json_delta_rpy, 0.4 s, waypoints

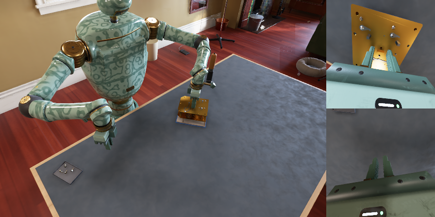R 467 -332 152, -1 0 -100, -61 79 1, 14. L 500 194 102, -1 -1 -100, 56 -83 0, 33. Base. Camera 1026 -527 866, -54 50 -68, 68 74 0

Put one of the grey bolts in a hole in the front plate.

{"right": {"position": {"x": -76.3, "y": -105.9, "z": -41.2}, "rotation": {"roll": 2.0, "pitch": -3.4, "yaw": -9.6}, "grip": 0.16}, "left": {"position": {"x": -2.1, "y": 40.1, "z": 119.7}}}
